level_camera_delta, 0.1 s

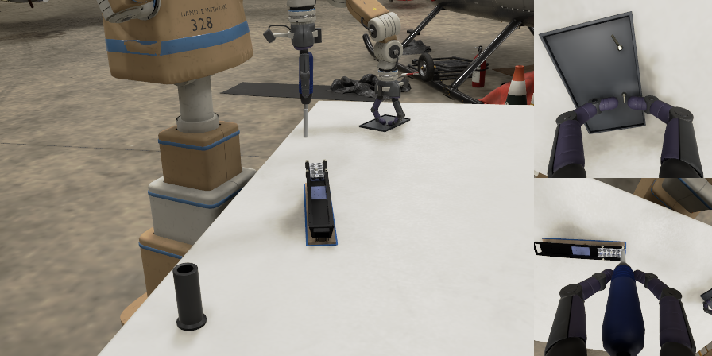R 70 316 1338, 1 100 0, 4 0 100, 26, tips 0 -21 146, 0 21 146. L 345 556 1790, 0 100 -1, 61 -1 -79, 11, tips 0 14 129, 0 -14 131. Base. Camera 558, -2 37 93, 100 6 0

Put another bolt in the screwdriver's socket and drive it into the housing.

R500499500500500500485t500516494i500476490 L500502501501501501492t500497499i500506497
